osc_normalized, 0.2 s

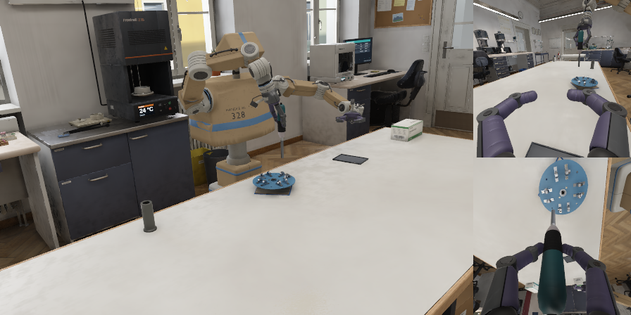R 473 -140 290, 12 34 -93, -94 35 1, 24, tips 0 -19 145, 0 21 145. L 454 335 201, 42 -91 1, -91 -42 0, 43, tips 0 30 130, 0 -30 131. Base. Camera 1536 -1216 643, -75 59 -31, 63 77 -7

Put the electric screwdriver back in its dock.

[0.000, 0.004, 0.001, 0.000, 0.000, 0.000, 0.86, 0.000, 0.000, 0.000, 0.000, 0.000, 0.000, 0.000, 0.005, -0.002, 0.000, 0.000, 0.000, 0.31, 0.000, 0.000, 0.000, 0.000, 0.000, 0.000, 0.000, -0.012, 0.000]
